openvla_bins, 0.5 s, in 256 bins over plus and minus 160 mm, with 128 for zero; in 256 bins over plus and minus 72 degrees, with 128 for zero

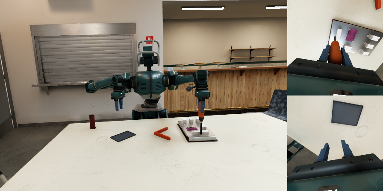R -175 91 1191, 3 98 17, -44 17 -88, 40. L 347 85 1003, 4 98 17, -1 -17 98, 34. Base. Camera 467, -4 -98 -18

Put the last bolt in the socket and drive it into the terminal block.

128 128 128 128 128 128 93 128 128 128 128 128 128 1 128 128 128
